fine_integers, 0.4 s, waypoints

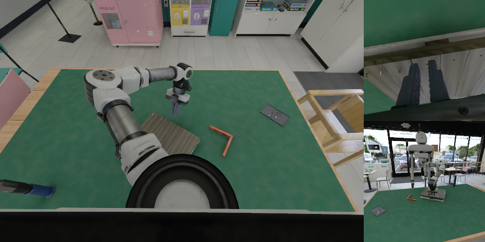R 681 47 89, -43 23 -87, -47 -88 0, 13. Base. Camera 239 0 707, 53 0 -85, 1 -100 0
68076,4716,8895,-28400,7083,7372,1297,0,0,0

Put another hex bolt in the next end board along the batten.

69679,-10965,8983,-30482,6186,1930,1297,2,17,1
